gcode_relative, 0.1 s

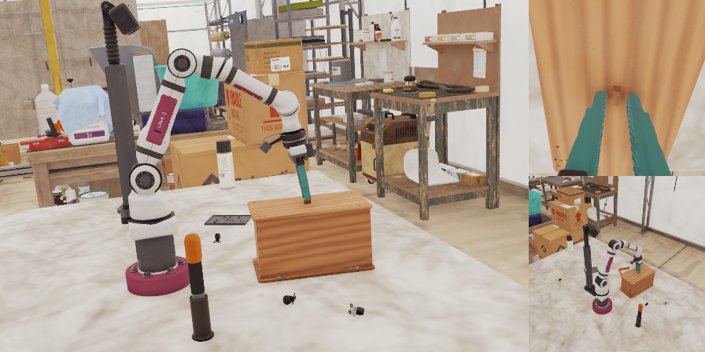R 404 -58 200, 14 -3 -99, 14 99 -1, 20. Camera -60 -1504 608, 23 95 -22, 96 -25 -8

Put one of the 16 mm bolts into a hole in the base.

G91 G1 X-1.5 Y5.7 Z6.6 A-0.9 B0.7 C1.9 S20.3
